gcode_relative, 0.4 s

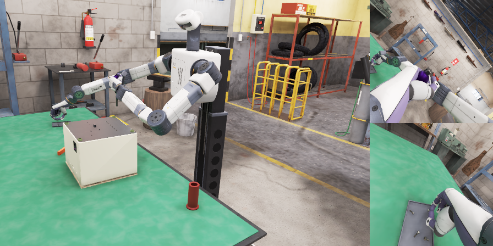R 733 -475 20, 16 9 -98, 93 -35 12, 0, tips 18 39 106, 19 52 108, 7 43 68, -10 41 61, -21 40 55. L 372 -271 321, -64 -76 9, -77 63 -13, 0, tips 35 -63 103, 20 -37 69, 6 -36 69, -9 -32 65, -21 -30 63. Base. Camera 834 1456 655, -44 -84 -32, -89 45 5

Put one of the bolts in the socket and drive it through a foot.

T1 G91 G1 X-0.3 Y0.8 Z5.6 A0.3 B-0.4 C0.5 S0.0
T2 G91 G1 X3.9 Y3.2 Z3.6
T2 M100 (index) 0.2 1.0 -0.5
T2 M100 (middle) -0.9 0.8 -0.9
T2 M100 (ring) -1.0 0.9 -1.8
